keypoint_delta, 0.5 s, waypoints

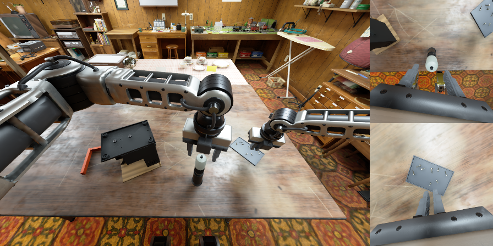R 314 475 308, 4 98 17, 97 0 -26, 11. L 53 335 193, -1 100 0, 97 1 -26, 63. Base. Head 0 46. Camera 566, 0 72 70, 100 0 0

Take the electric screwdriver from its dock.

R500499499 L500560498500500504500500504 B500500500
